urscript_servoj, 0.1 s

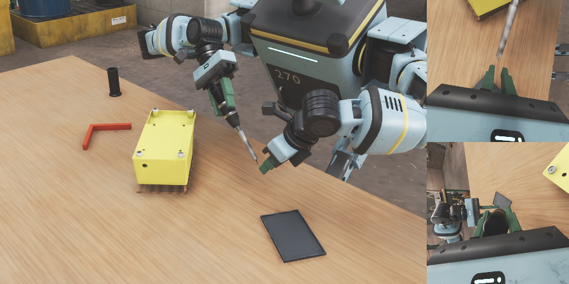R joints 118 25 -69 110 -107 62 -93, 523 62 234, 35 69 -63, 14 -71 -69, 32. L joints 115 56 -76 105 -70 74 -44, 514 193 128, 0 -55 -84, -100 -1 1, 15. Torso joints 310. Base. Camera 1160 668 656, -61 -61 -51, -71 70 0
servoj([2.0606, 0.4361, -1.2050, 1.9215, -1.8628, 1.0840, -1.6310]) # right
rq_move(180) # right
servoj([2.0065, 0.9815, -1.3214, 1.8302, -1.2238, 1.2857, -0.7598]) # left
rq_move(219) # left
set_torso([0.310])
set_base([0.000, 0.000, 0.0000])

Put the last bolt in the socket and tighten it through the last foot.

servoj([2.1649, 0.4036, -1.2146, 1.8474, -1.7868, 1.2326, -1.6130]) # right
rq_move(255) # right
servoj([1.9967, 0.9894, -1.3208, 1.8395, -1.2313, 1.2680, -0.7572]) # left
